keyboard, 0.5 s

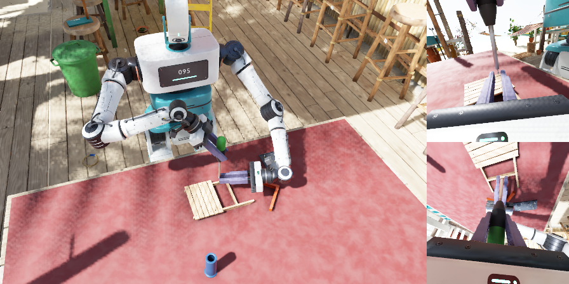R 52 932 837, 63 77 -7, 11 1 99, 35. L 52 1086 836, -99 13 2, 2 0 100, 16. Base. Camera 1186, 1 72 69, 100 -1 0

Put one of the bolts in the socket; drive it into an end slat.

R> a9 f8 s26 e5 x35 L> x2
